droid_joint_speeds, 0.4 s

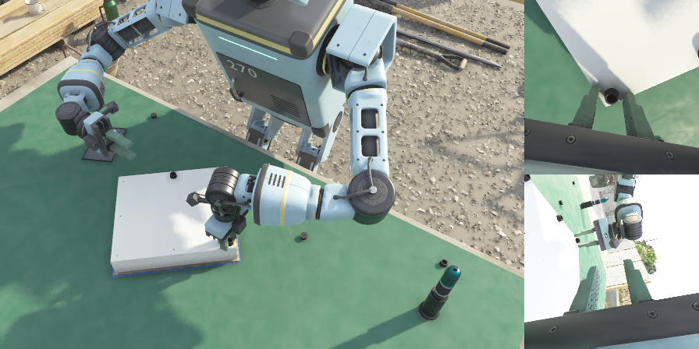R joints 51 57 -44 100 153 -59 -5, 442 -178 964, 0 100 0, 0 0 100, 33. L joints 89 35 -82 105 69 -90 -21, 455 142 833, 0 0 -100, -100 0 0, 32. Torso joints 436. Base. Camera 937 558 1819, -54 -36 -76, -55 83 0

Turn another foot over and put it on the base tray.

[-0.08, 0.00, 0.10, 0.03, -0.04, -0.02, 0.04, 0.70, 0.03, 0.04, 0.03, 0.08, 0.04, -0.05, 0.04, 0.71, -0.001, 0.000, 0.000, 0.000]
